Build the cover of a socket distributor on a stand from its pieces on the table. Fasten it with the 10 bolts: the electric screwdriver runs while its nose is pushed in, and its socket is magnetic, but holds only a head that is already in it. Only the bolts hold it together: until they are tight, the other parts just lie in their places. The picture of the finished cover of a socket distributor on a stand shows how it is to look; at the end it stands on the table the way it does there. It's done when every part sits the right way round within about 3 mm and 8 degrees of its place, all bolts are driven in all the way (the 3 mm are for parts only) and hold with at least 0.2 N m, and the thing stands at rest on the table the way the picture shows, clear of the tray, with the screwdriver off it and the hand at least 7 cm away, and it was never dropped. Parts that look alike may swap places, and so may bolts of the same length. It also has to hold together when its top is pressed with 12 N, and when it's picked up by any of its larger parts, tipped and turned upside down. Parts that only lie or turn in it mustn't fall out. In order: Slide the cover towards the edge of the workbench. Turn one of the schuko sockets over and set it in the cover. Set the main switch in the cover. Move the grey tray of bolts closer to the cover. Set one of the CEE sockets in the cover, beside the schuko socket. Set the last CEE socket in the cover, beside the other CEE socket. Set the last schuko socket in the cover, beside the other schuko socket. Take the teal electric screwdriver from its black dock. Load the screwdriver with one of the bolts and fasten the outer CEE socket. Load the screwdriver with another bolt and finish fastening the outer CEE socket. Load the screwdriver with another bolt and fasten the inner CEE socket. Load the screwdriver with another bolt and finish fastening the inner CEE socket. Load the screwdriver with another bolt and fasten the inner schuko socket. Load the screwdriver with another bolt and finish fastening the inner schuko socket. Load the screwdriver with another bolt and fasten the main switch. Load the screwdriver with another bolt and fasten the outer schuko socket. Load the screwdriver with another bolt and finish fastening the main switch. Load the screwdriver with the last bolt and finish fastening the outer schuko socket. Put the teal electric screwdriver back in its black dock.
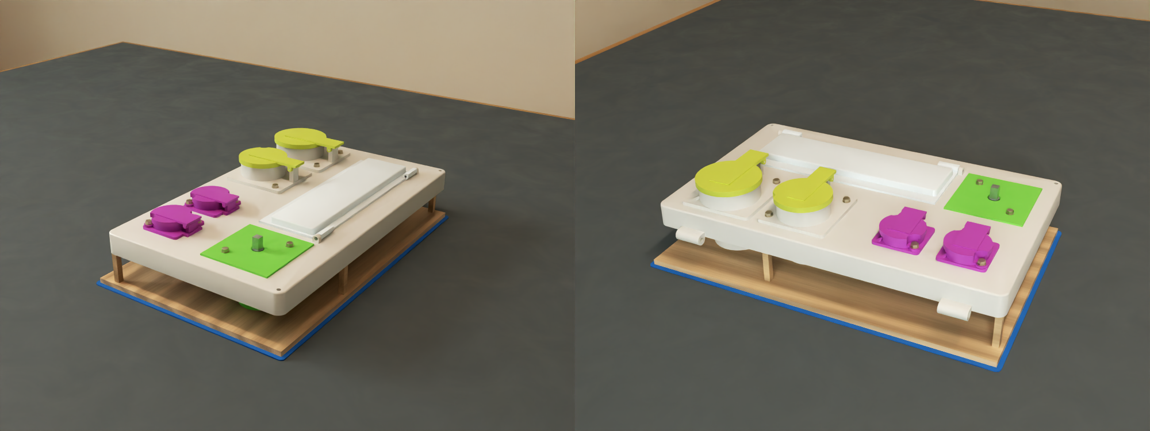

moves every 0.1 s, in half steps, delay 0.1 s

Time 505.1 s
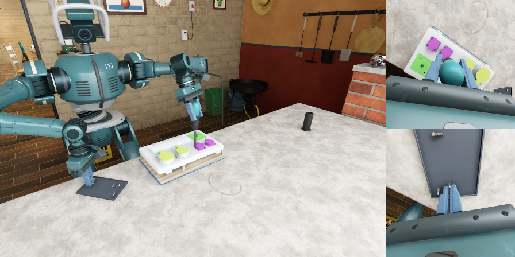C525 R403631410500600500490500401002e330560398 L503585449528594480443500418034e506550531

hold
hold
hold
hold
hold
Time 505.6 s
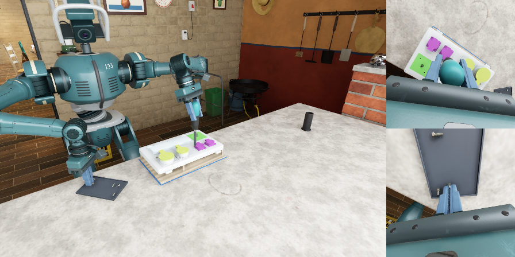C525 R403631410500600500490500401002e330560398 L503585449528594480443500418034e506550531

hold
hold
hold
hold
hold
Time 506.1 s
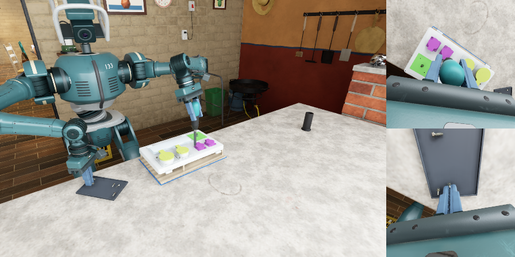C525 R403631410500600500490500401002e330560398 L503585449528594480443500418034e506550531

hold
hold
hold
hold
hold
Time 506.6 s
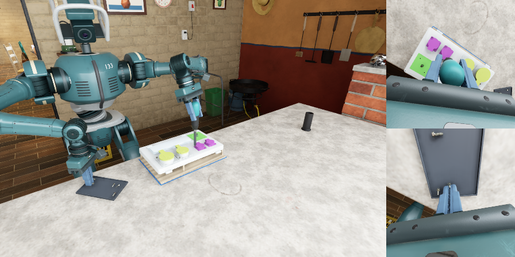C525 R403631410500600500490500401002e330560398 L503585449528594480443500418034e506550531

hold
hold
hold
hold
hold
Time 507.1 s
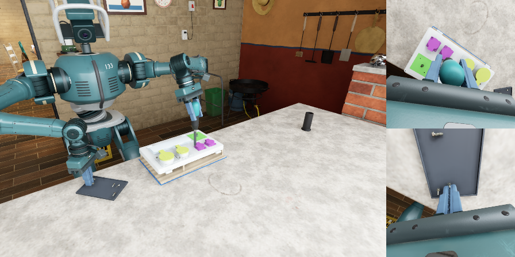C525 R403631410500600500490500401002e330560398 L503585449528594480443500418034e506550531

hold
hold
hold
hold
hold
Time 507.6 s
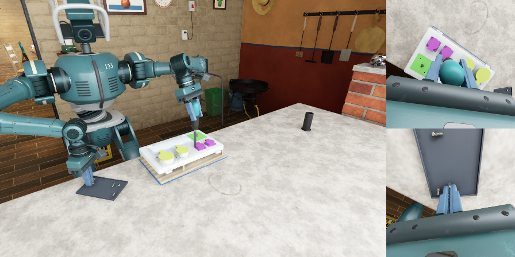C525 R403631410500600500490500401002e330560398 L503585449528594480443500418034e506550531

hold
hold
hold
hold
hold
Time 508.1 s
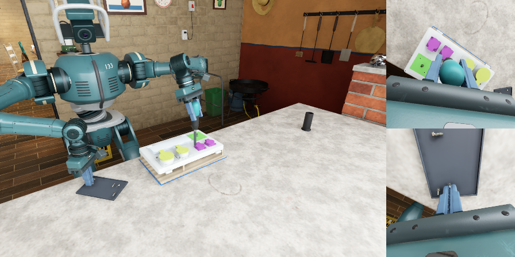C525 R403631410500600500490500401002e330560398 L503585449528594480443500418034e506550531

hold
L498506499
L498500499
L498498499
hold
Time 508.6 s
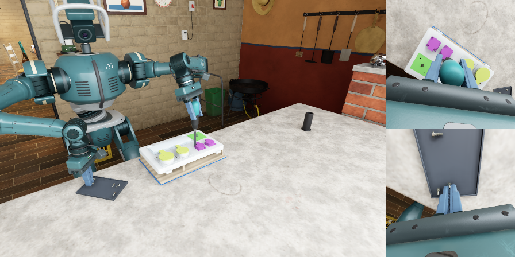C525 R403631410500600500490500401002e330560398 L503584449528594480442500418034e506549531

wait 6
L500504500
L500506500
L500508500
hold
L500508500
hold
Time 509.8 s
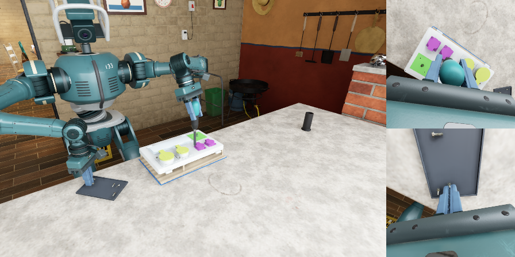C525 R403631410500600500490500401002e330560398 L503584449528594480442500418034e506550531

L500508500
hold
hold
hold
hold
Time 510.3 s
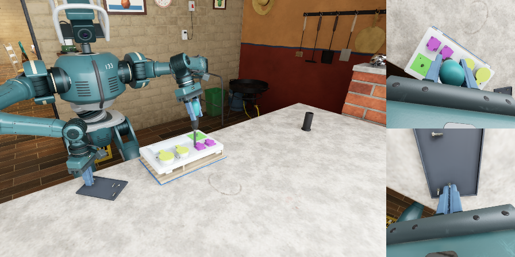C525 R403631410500600500490500401002e330560398 L503585450528594480442500418034e506550531

hold
L499508497e501518496
hold
hold
L500508500
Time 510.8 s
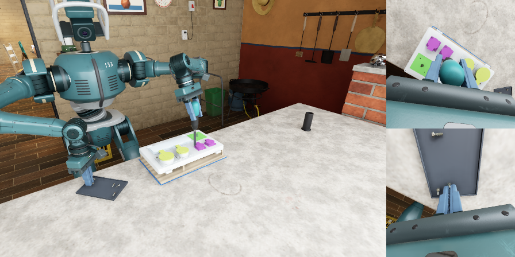C525 R403631410500600500490500401002e331559398 L502585449528594480442500418034e506551530

hold
hold
hold
hold
hold
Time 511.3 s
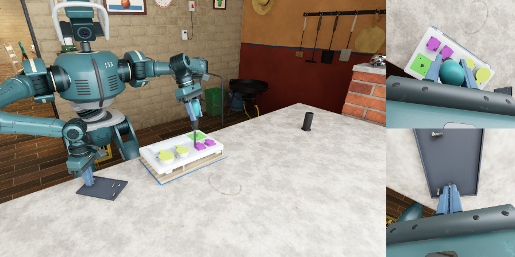C525 R403631410500600500490500401002e331559398 L502585449528594480442500418034e506552531

hold
hold
hold
hold
hold
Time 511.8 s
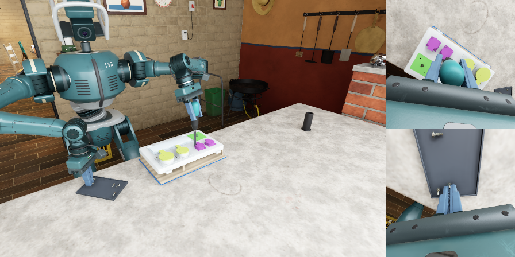C525 R403631410500600500490500401002e331559398 L502585449528594480442500418034e506552531

hold
hold
hold
hold
hold
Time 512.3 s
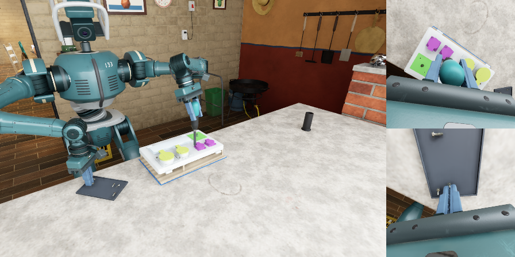C525 R403631410500600500490500401002e331559398 L502585449528594480442500418034e506552531

hold
hold
hold
hold
hold
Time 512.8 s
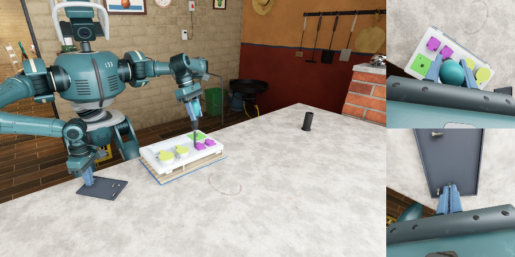C525 R403631410500600500490500401002e331559398 L502585449528594480442500418034e506552531

hold
hold
hold
hold
hold
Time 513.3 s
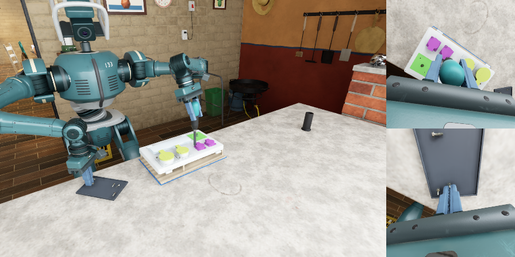C525 R403631410500600500490500401002e331559398 L502585450528594480442500418034e506552531

hold
hold
hold
hold
hold
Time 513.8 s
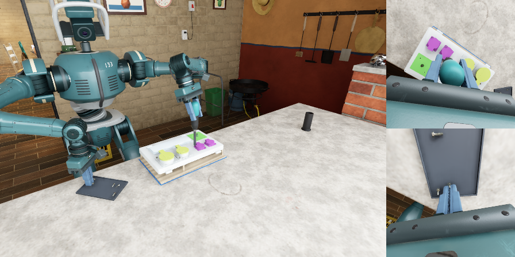C525 R403631410500600500490500401002e331559398 L502585450528594480442500418034e506552531

hold
hold
hold
hold
hold
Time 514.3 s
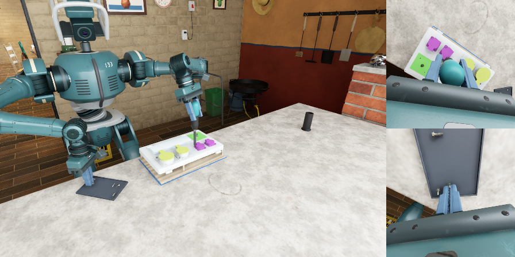C525 R403631410500600500490500401002e331559398 L502585449528594480442500418034e506552531

hold
hold
hold
hold
hold
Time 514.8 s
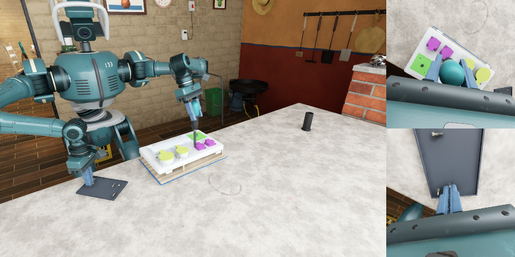C525 R403631410500600500490500401002e331559398 L502585450528594480442500418034e506552531

hold
hold
hold
L501504498
L501498498
